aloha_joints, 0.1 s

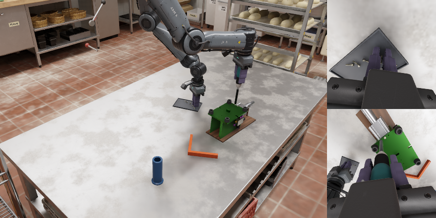R joints 27 -10 -23 59 -42 -86 56, 502 14 1018, 0 0 -100, 20 -98 0, 34. L joints 4 10 -25 54 -17 -52 53, 339 195 775, 0 0 -100, 24 -97 0, 10. Torso joints 716. Base. Camera 51 -1184 1616, 6 84 -53, 100 -7 1
[0.064, 0.167, -0.441, 0.935, -0.298, -0.899, 0.920, 0.10, 0.467, -0.169, -0.409, 1.030, -0.731, -1.503, 0.969, 0.36, 0.716, 0.000, 0.000, 0.000]

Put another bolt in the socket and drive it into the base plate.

[0.064, 0.167, -0.441, 0.933, -0.298, -0.897, 0.920, 0.10, 0.464, -0.166, -0.417, 1.024, -0.727, -1.499, 0.971, 0.26, 0.716, 0.000, 0.000, 0.000]
